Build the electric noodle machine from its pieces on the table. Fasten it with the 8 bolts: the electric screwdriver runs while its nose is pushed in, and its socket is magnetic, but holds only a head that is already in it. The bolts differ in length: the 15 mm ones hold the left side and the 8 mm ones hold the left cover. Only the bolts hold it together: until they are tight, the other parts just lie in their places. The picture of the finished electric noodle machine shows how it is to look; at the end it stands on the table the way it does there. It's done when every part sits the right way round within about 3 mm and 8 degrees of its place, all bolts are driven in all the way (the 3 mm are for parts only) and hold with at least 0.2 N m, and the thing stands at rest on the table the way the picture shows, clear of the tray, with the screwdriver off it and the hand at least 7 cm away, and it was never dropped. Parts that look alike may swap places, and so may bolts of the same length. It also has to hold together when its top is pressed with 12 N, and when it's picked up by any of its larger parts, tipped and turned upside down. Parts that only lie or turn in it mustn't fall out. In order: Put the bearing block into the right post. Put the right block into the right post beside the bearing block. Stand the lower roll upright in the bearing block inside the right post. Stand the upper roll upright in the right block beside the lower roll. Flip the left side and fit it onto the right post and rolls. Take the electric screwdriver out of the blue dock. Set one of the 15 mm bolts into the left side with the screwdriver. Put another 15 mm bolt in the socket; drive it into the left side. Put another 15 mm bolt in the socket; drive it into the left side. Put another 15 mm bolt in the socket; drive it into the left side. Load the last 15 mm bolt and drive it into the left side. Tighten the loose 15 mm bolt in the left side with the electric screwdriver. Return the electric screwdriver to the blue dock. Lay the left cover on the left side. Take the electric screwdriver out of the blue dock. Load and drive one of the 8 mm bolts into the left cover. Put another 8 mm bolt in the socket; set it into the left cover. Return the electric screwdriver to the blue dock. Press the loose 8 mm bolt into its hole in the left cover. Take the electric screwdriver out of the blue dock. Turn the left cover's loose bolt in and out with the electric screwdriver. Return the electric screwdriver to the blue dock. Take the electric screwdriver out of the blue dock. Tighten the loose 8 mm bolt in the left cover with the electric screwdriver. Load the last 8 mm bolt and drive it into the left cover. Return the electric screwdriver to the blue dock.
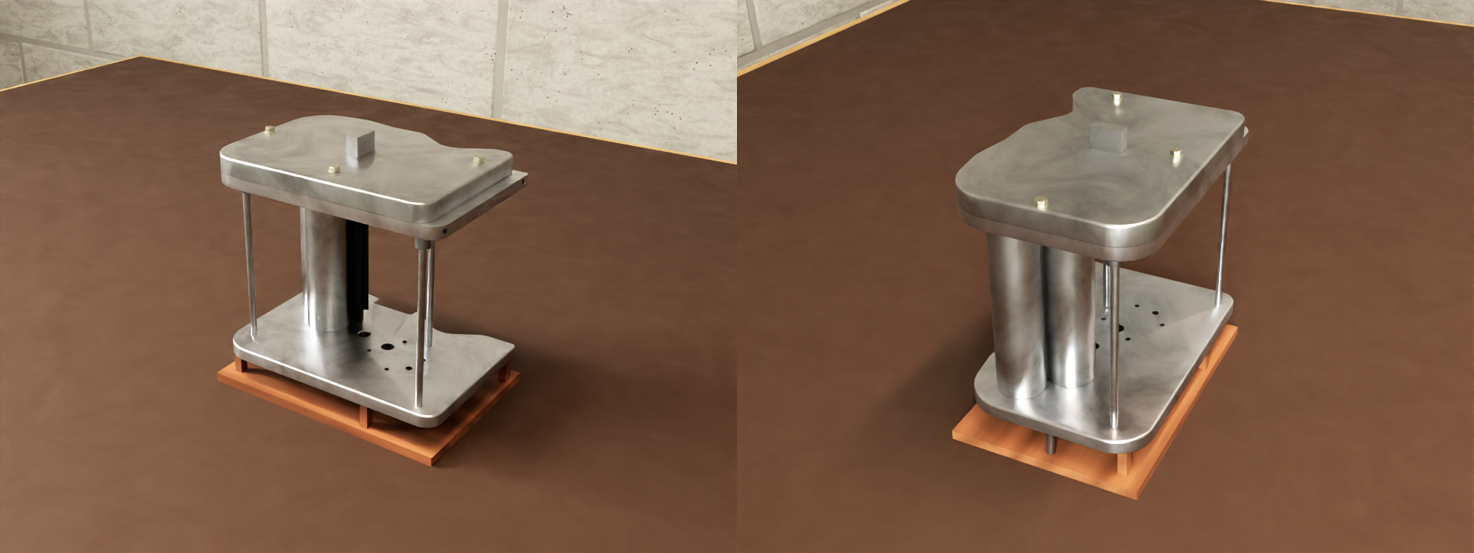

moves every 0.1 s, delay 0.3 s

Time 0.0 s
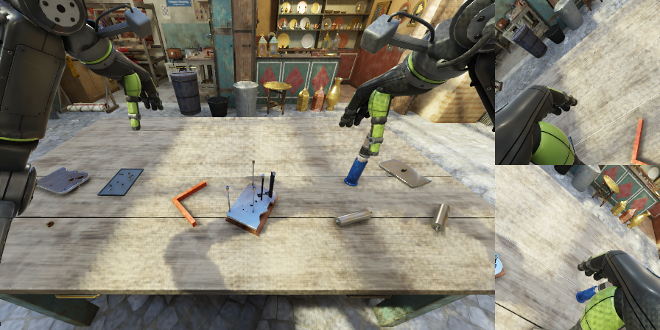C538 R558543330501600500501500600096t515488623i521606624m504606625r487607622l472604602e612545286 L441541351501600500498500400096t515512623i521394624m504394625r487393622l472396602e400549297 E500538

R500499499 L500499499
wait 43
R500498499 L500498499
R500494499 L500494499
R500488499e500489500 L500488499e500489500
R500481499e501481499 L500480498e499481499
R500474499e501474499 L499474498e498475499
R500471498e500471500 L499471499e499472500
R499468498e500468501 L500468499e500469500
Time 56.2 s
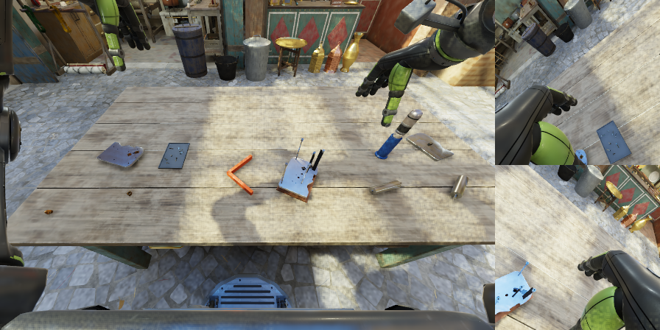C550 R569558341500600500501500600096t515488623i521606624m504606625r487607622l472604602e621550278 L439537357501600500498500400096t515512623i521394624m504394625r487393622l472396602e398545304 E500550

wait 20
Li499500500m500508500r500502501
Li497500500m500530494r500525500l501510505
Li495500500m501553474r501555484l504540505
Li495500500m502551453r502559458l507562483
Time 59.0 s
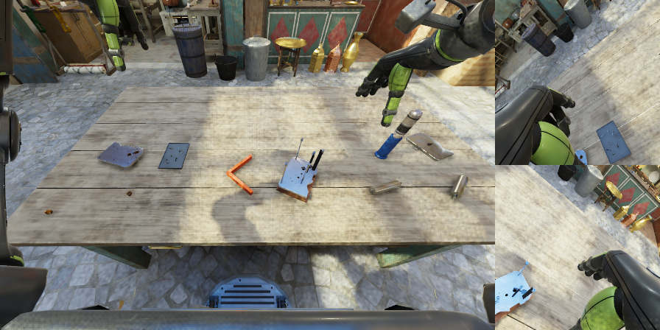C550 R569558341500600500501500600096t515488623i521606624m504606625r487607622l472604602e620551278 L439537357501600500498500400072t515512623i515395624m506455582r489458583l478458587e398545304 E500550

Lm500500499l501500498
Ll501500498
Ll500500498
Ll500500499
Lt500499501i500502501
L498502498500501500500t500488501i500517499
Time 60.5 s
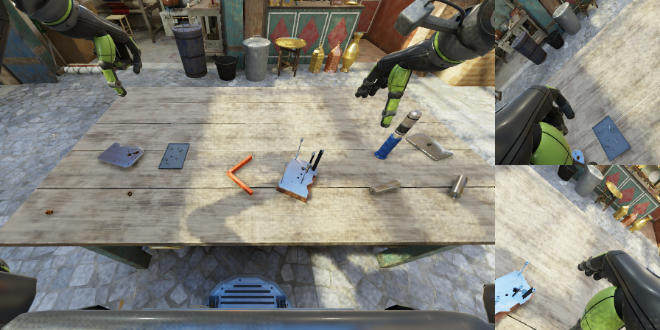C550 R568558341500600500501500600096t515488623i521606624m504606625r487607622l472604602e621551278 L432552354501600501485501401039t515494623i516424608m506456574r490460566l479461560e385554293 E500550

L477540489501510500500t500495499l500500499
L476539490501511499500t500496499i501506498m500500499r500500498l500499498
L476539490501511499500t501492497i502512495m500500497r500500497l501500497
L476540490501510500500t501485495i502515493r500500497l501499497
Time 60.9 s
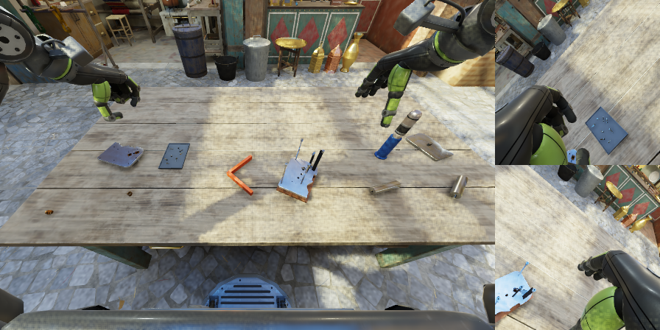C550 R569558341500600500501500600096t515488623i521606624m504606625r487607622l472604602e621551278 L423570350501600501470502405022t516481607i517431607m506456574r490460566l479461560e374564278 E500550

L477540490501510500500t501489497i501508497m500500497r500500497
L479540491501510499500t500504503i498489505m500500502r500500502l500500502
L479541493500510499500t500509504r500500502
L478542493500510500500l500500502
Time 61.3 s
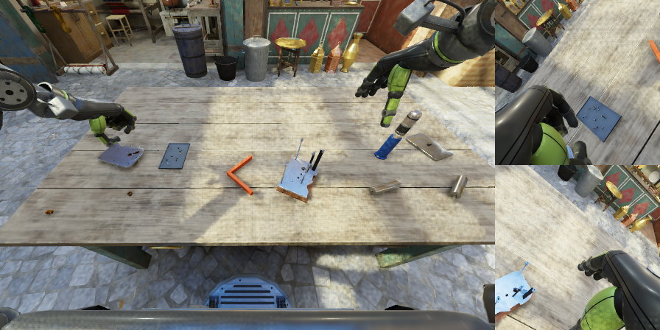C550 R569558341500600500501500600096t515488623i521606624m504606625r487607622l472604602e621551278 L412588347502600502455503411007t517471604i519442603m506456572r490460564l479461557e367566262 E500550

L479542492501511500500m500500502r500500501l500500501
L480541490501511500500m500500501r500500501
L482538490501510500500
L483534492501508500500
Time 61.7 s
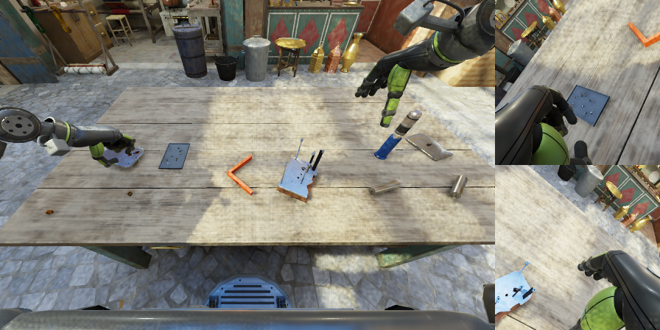C550 R569558341500600500501500600096t515488623i521606624m504606625r487607622l472604602e621551278 L403606344503600502442504418015t517474607i517432608m506456573r490460565l479461559e365563252 E500550

L488526494501507500500
L493517495500505500500
L497508496
L500502498500501500500
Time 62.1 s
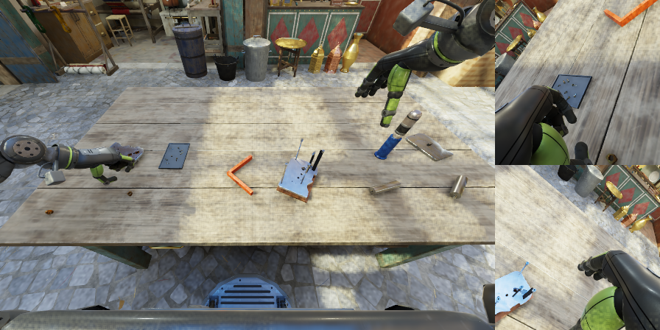C550 R569558341500600500501500600096t515488623i521606624m504606625r487607622l472604602e621551278 L395623341504600503431505428016t517475607i517431608m506456574r490460566l478461559e365564250 E500550

hold
L501499499
hold
hold
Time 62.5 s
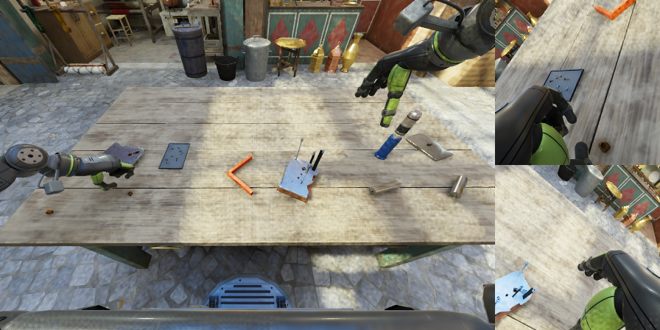C550 R569558341500600500501500600096t515488623i521606624m504606625r487607622l472604602e621551278 L393628339504600503428505431016t517475607i517431608m506456574r490460566l478461559e365565250 E500550

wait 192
L500501499500498500500
L500504498500495500500
L500510496500491500500
L499515494500488500500
L499518494501487500500
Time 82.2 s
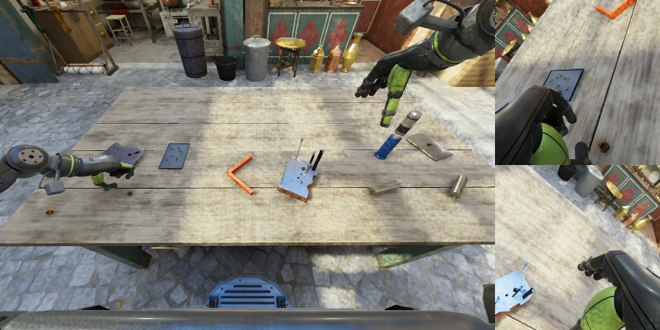C550 R569558341500600500501500600096t515488623i521606624m504606625r487607622l472604602e621551278 L393629339504600503429505430016t517475607i517431608m506456574r490460566l478461559e365565250 E500550

L499520496501489500500
L500518497500492500500
L500515498
L500511499500499501500
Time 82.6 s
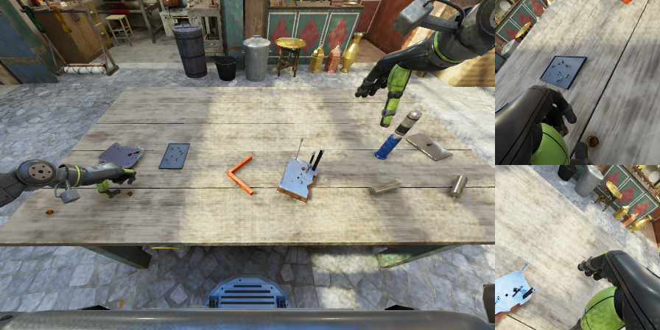C550 R569558341500600500501500600096t515488623i521606624m504606625r487607622l472604602e621551278 L392636337504600504442506419016t517475607i517431608m506456574r490460566l478461559e364563248 E500550

L500508499
L501506499
L500504499
hold
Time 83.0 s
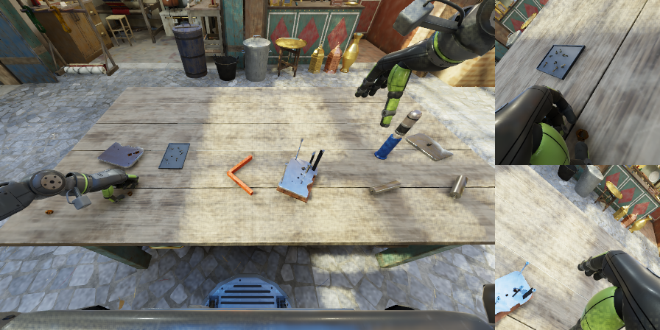C550 R569558341500600500501500600096t515488623i521606624m504606625r487607622l472604602e621551278 L392642337503600504446505416016t517475607i517431608m506456574r490460566l478461559e364565248 E500550

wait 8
Lt500495500i501505500
hold
Li500505500
Lt500498500i500505500
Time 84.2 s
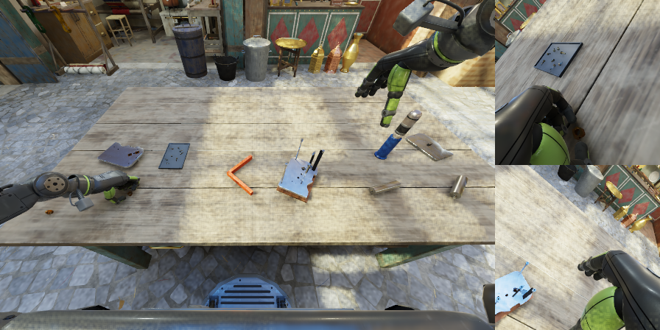C550 R569558341500600500501500600096t515488623i521606624m504606625r487607622l472604602e621551278 L392644337503600504446505416016t517475607i517431608m506456574r490460566l478461559e365566248 E500550

Li500505500
Lt500498500i501505500
Lt500497500i501505500
Lt500496500i501505500
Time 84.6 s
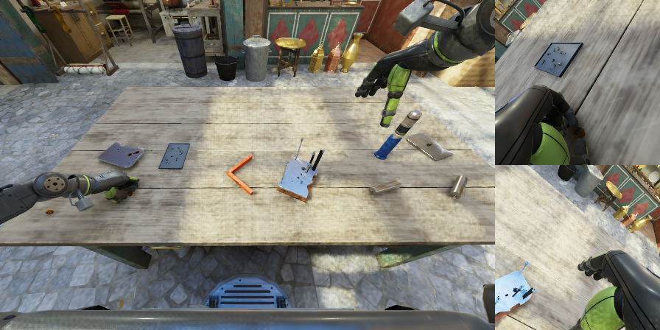C550 R569558341500600500501500600096t515488623i521606624m504606625r487607622l472604602e621551278 L392644337503600504446505416008t517470607i518437608m506456574r490460566l478461559e365566248 E500550

Lt500499499i500501499
Lt500499498i500503498m500500499
L501500499t501497497i501504497m500500497r500500498l501500498
Lr500500497
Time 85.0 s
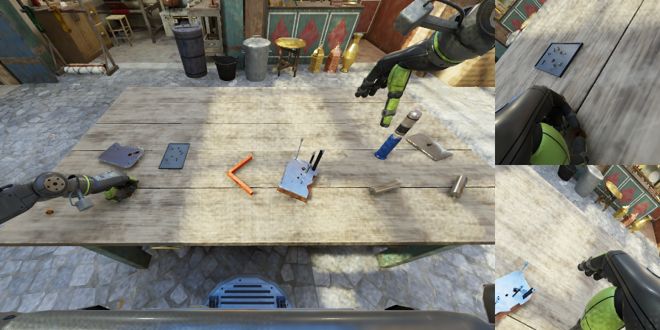C550 R569558341500600500501500600096t515488623i521606624m504606625r487607622l472604602e621551278 L392644337503600504446505416004t517468607i519442609m506456574r490460566l478461559e365566248 E500550

Lt501495498i501506498m500500497l501500497
Li500507497m500500497r500500497
Lt500495497i501507496m500500497r500500497l501500498
Lt500494497m500500497l500500498
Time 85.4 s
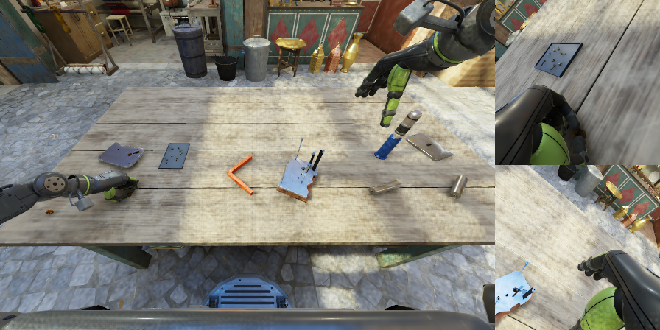C550 R569558341500600500501500600096t515488623i521606624m504606625r487607622l472604602e621551278 L392644337503600504446505416003t518467606i519442608m506456572r490460564l479461558e365566248 E500550

Lm500500497r500500497l500500498
Lm500500497l500500498
Lm500500497r500499497l500499498
Lm500500497l500499498
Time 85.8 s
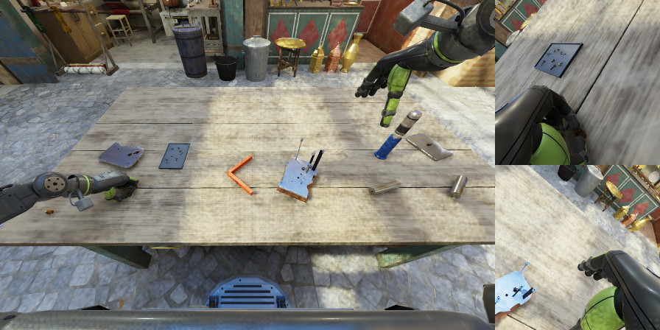C550 R569558341500600500501500600096t515488623i521606624m504606625r487607622l472604602e621551278 L392644337503600504446505416003t517467607i519442608m506456568r490460561l479461555e365566248 E500550

Lm500499498r500499498
Lm500499498r500499499l500499499
Lr500499499l500499499
hold
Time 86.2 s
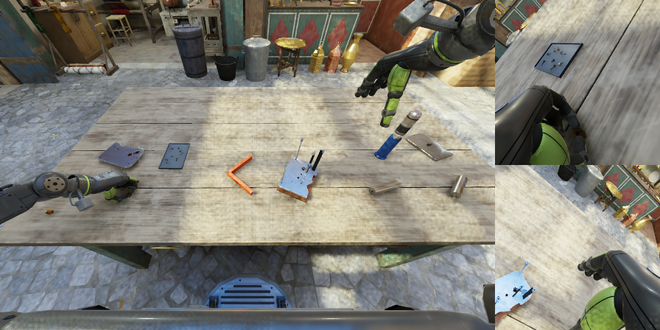C550 R569558341500600500501500600096t515488623i521606624m504606625r487607622l472604602e621551278 L392644337503600504446505416003t517467607i519442608m507456564r490459558l478460552e365566248 E500550

L501499499r499499499l500499499
L501497499r499499499
L501493499500501500500r500498499
L500487500501502500500t501494497
L500480500501505500500r500499500
L502476500500508500500
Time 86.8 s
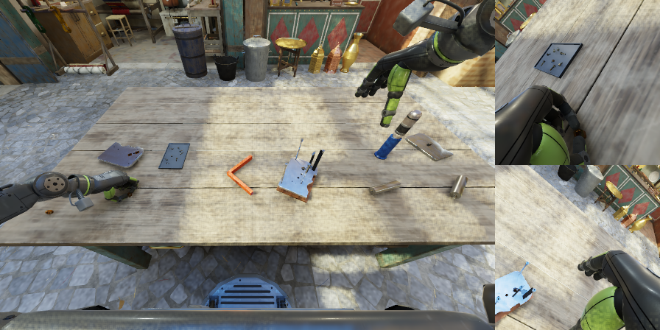C550 R569558341500600500501500600096t515488623i521606624m504606625r487607622l472604602e621551278 L392643337503600504446505416004t517467607i519442608m506455563r490458556l478458551e365565248 E500550

L508473501500511500500
L515474501500512500500i501507497
L526476501500511500500
L536479500499510500500
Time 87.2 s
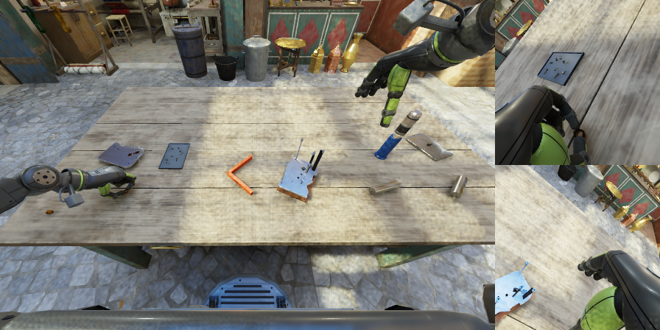C550 R569558341500600500501500600096t515488623i521606624m504606625r487607622l472604602e621551278 L392636337503600504440505420004t518467607i519442608m506455563r490457556l478458551e364563247 E500550

L543483502500509500500e502509513
L547488504500508499500
L547489504500507499500
L546489502500507500500
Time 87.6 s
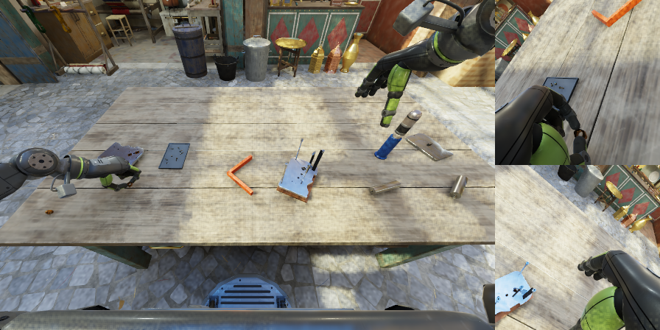C550 R569558341500600500501500600096t515488623i521606624m504606625r487607622l472604602e621551278 L403627337504600503428505431004t518467607i519442608m506455563r490457556l478458551e365564249 E500550

L546489502500507500500
L548488502500507500500
L549488503500507500500
L550488504500507500500
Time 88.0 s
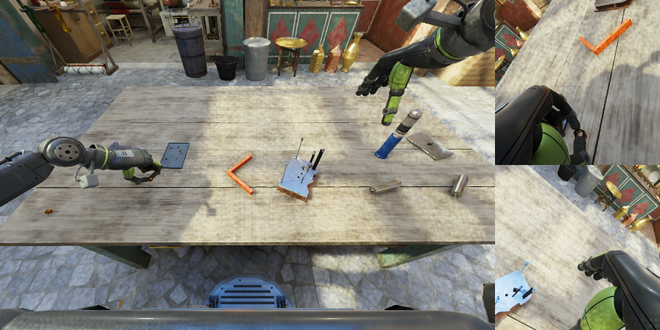C550 R571550337500600500501500600096t515488623i521606624m504606625r487607622l472604602e624543275 L425613334504600503421505439004t518467607i519442608m506455563r490457556l478458551e370562252 E500550

L552489505500508499500
L552490506501508499500
L550491506501507500500
L547490506500507500500
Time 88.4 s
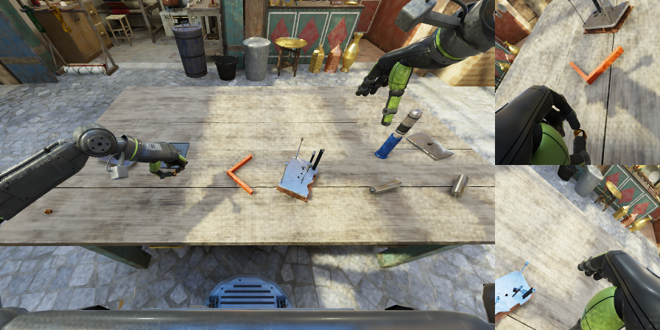C550 R571550337500600500501500600096t515488623i521606624m504606625r487607622l472604602e624543275 L446609335504600502415505447004t518467607i519442608m506455563r490457556l478458551e376570265 E500550

L545489505500507500500
L545489505500507500500
L547490503500507499500
L548490503501508499500e535498529
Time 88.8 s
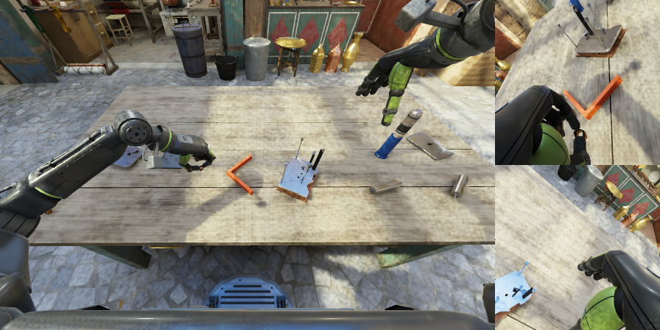C550 R571550337500600500501500600096t515488623i521606624m504606625r487607622l472604602e624543275 L468605338505600502410505457004t518467607i519442608m506455563r490457556l478458551e388576280 E500550

L549489503501508500500
L548487503501507500500
L547488503500507500500
L546488503500507499500
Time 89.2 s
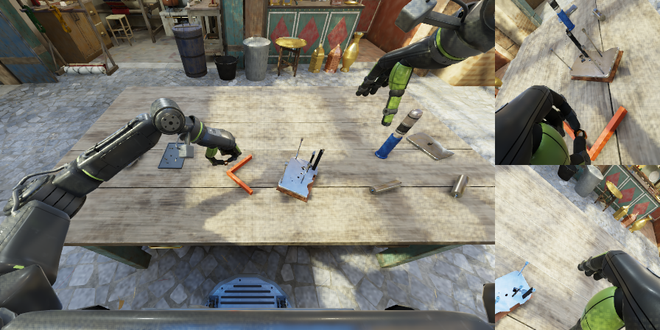C550 R571550337500600500501500600096t515488623i521606624m504606625r487607622l472604602e624543275 L488601340505600501406505468004t518467607i519442608m506455563r490457556l478458551e402577294 E500550

L547489504500507499500
L547489504501507500500
L548488504501507500500
L547488504501507499500
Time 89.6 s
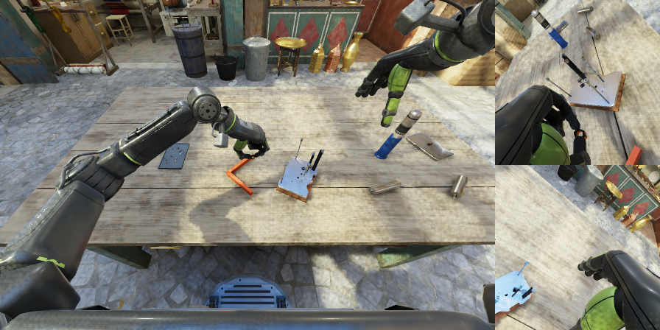C550 R568558341500600500502500600096t515488623i521606624m504606625r487607622l472604602e620551278 L505605346505600500402505479004t518467607i519442608m506455563r490457556l478458551e416582309 E500550

L542489504501506499500
L534491503501505499500
L523494502500504500500
L514496501500503500500
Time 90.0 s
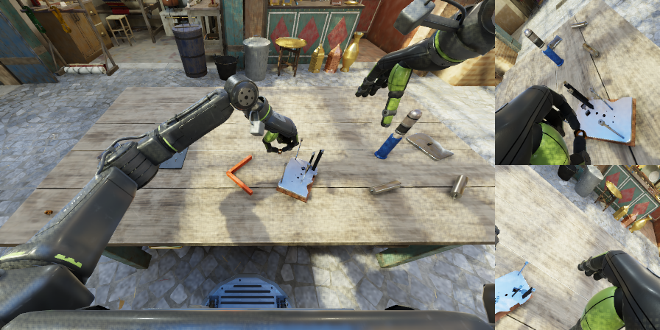C550 R568558341500600500502500600096t515488623i521606624m504606625r487607622l472604602e620551278 L526600348505600500401505489004t518467607i519442608m506455563r490457556l478458551e436578315 E500550

L506498500
L501498499501500499500
hold
hold
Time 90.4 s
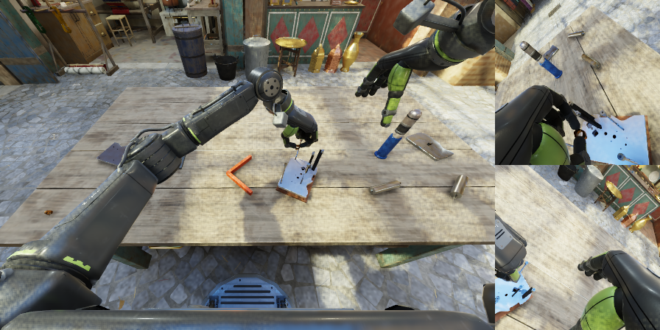C550 R568558341500600500502500600096t515488623i521606624m504606625r487607622l472604602e620550278 L537598349505600499400505496004t518467607i519442608m506455563r490457556l478458551e448574316 E500550

hold
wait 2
L499499499
hold
hold
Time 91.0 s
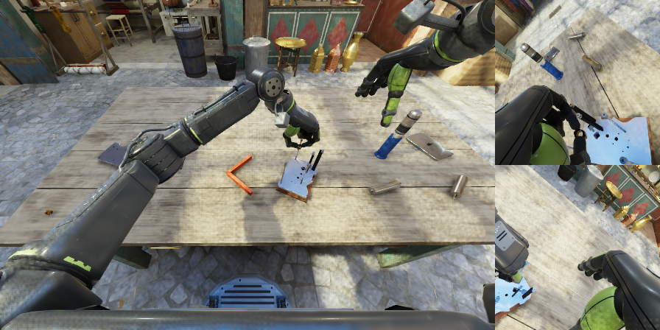C550 R568558341500600500501500600096t515488623i521606624m504606625r487607622l472604602e620551278 L538598349505600500400505496004t518467607i519442608m506455563r490457556l478458551e449574316 E500550

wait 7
Lt501494496
hold
Lt500494496
hold
hold
hold
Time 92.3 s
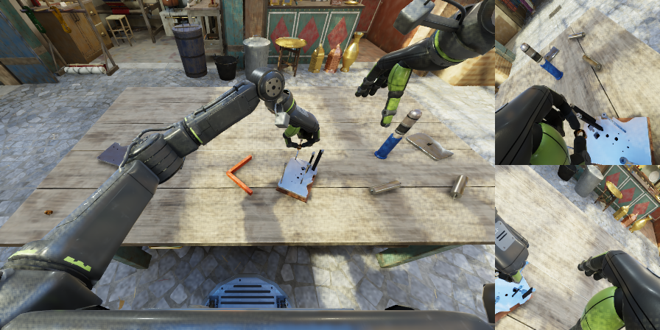C550 R568558341500600500501500600096t515488623i521606624m504606625r487607622l472604602e620551278 L538598349505600500400505496003t518467607i519442608m506455563r490457556l478458551e449574316 E500550

hold
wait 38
L499501499500499500500
L498503499500498500500
L496507500500497500500
